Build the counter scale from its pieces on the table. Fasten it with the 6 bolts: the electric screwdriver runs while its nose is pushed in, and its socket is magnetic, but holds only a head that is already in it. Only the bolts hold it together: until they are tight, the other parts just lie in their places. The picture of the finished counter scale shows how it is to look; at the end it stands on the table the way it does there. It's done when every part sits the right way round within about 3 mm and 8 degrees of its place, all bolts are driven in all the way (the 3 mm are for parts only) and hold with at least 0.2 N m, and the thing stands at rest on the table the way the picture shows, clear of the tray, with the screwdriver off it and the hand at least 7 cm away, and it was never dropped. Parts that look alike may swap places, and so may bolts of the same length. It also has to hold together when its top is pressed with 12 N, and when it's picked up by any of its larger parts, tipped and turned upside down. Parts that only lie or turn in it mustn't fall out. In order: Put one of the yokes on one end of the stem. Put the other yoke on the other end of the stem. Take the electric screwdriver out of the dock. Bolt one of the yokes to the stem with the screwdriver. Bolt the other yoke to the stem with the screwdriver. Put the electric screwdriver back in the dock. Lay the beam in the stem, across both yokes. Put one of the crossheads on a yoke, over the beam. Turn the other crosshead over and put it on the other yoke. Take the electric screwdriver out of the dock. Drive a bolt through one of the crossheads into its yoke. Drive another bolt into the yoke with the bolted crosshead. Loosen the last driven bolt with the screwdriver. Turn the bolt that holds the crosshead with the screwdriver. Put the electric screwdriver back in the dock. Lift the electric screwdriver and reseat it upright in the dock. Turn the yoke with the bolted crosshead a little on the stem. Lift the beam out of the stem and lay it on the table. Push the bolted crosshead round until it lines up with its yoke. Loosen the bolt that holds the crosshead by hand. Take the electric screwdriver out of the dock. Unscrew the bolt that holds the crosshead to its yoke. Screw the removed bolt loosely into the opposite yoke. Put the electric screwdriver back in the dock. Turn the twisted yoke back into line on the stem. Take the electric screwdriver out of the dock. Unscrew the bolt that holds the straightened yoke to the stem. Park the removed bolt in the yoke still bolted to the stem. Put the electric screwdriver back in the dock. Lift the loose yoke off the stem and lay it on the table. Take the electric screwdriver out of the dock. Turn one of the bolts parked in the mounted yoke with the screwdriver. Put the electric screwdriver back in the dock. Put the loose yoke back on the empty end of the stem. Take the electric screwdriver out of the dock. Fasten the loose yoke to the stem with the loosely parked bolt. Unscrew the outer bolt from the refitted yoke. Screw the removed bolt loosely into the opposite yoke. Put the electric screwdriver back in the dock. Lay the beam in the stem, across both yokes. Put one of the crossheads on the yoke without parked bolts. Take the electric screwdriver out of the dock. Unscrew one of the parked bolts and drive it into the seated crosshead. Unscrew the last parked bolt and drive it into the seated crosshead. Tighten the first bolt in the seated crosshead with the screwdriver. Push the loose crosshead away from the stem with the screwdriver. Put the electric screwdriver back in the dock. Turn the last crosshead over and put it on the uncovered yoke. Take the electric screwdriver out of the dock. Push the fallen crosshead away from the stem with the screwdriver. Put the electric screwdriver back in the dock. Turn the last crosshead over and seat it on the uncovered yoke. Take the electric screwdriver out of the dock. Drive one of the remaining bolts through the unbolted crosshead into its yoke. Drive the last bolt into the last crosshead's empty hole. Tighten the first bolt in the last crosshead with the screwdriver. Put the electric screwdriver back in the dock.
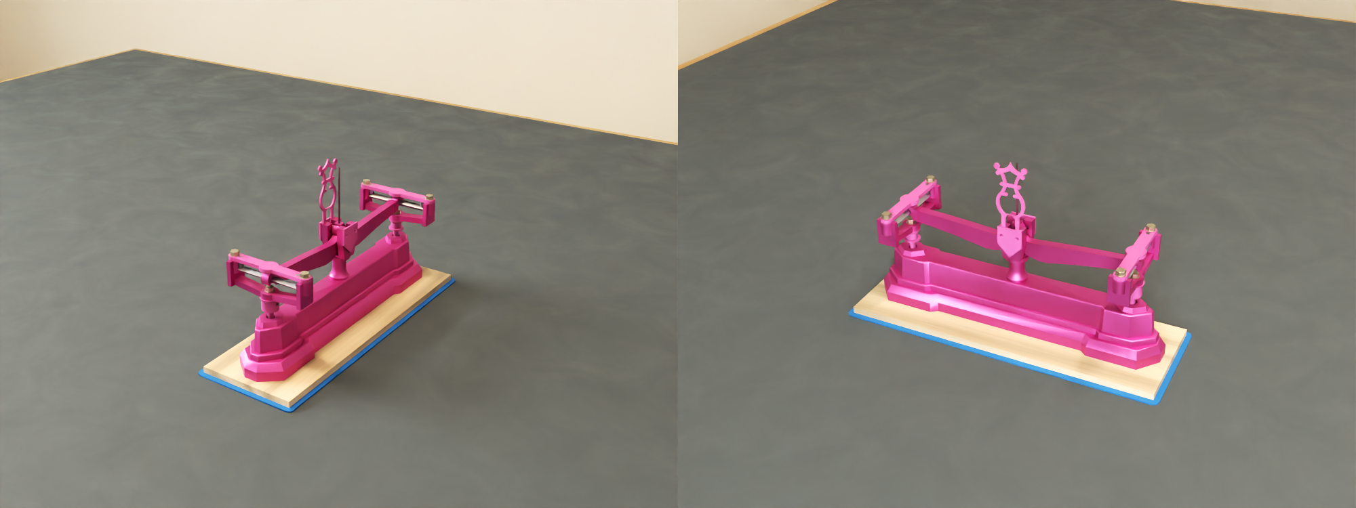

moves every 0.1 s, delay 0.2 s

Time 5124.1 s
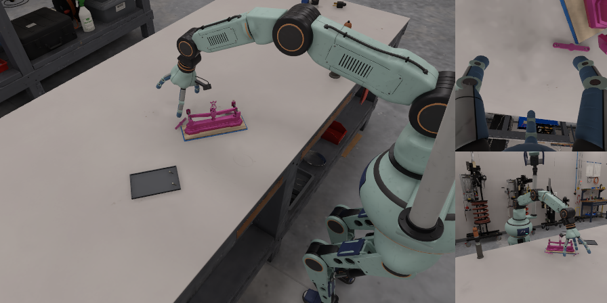C546 R451698501471594517423488437142t500418647i571541646m429541647e541608452

R499507500
R499504500
hold
hold
